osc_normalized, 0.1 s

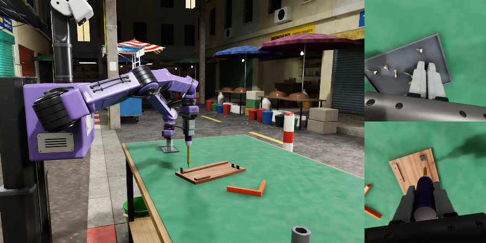R 543 123 962, 0 0 -100, -30 95 0, 32. L 524 562 776, 0 0 -100, -43 -90 0, 6. Base. Camera 268 -1093 1203, 20 97 -15, 98 -20 0

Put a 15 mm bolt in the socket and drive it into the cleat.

[0.000, 0.000, 0.000, 0.000, 0.000, 0.000, 0.54, 0.006, -0.008, -0.004, 0.000, 0.000, 0.043, 0.86, 0.000, 0.000, 0.000]
